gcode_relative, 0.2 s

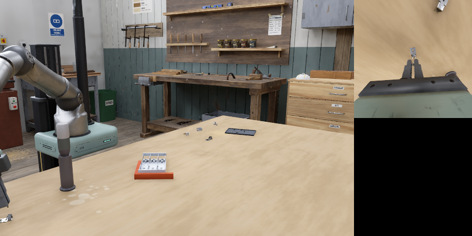R 484 -490 56, 13 19 -97, -79 61 1, 6. Base. Camera 1284 -785 430, -61 76 -22, 78 62 0

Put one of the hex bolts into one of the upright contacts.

G91 G1 X-6.4 Y-8.9 Z-9.8 A0.8 B-0.5 C2.0 S6.3
